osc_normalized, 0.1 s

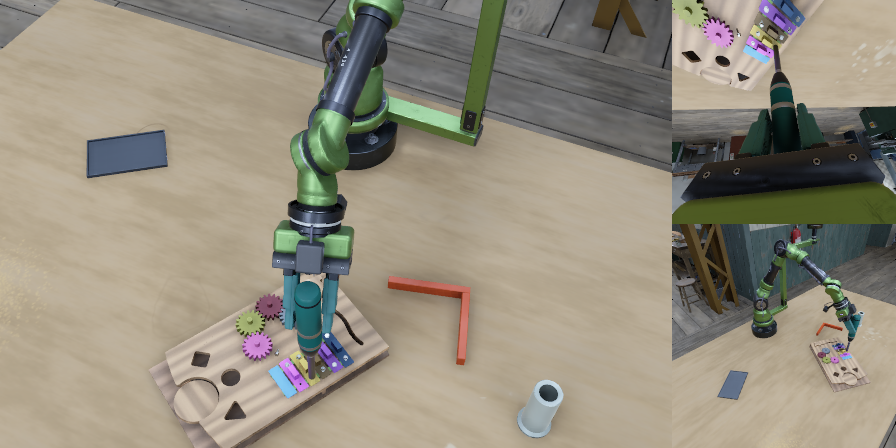R 503 159 191, 54 17 -83, -30 95 0, 37. Camera 936 397 993, -57 -26 -78, -42 91 0

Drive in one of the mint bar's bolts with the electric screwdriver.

[-0.001, -0.001, -0.010, 0.000, 0.000, 0.000, 1.00]
